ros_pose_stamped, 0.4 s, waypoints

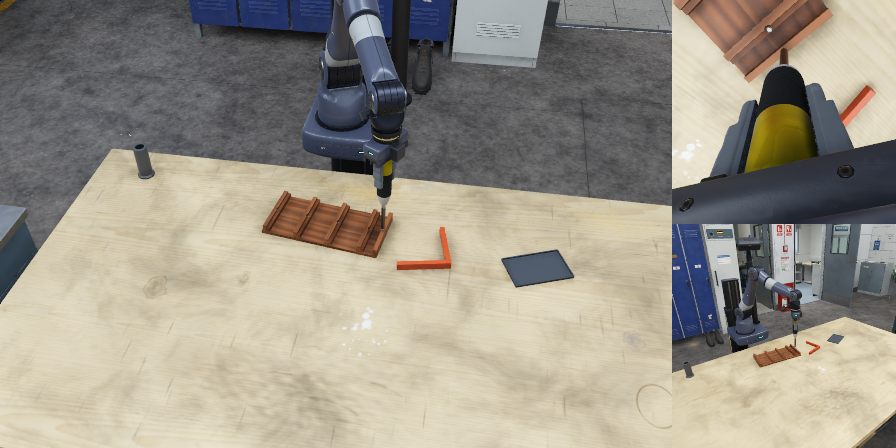R 516 195 195, 0 -1 -100, -87 49 0, 35. Base. Camera 1847 368 1256, -73 -16 -67, -20 98 -2
pose: {position: {x: 0.5155, y: 0.1946, z: 0.1952}, orientation: {x: 0.504, y: -0.864, z: 0.002, w: 0.003}}
gripper: {position: 0.0352}
base: {forward: 0.0000, left: 0.0000, turn_left: 0.000}

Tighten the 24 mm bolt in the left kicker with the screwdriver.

pose: {position: {x: 0.5155, y: 0.1949, z: 0.1934}, orientation: {x: 0.503, y: -0.864, z: 0.002, w: 0.003}}
gripper: {position: 0.0000}
base: {forward: 0.0000, left: -0.0001, turn_left: 0.000}
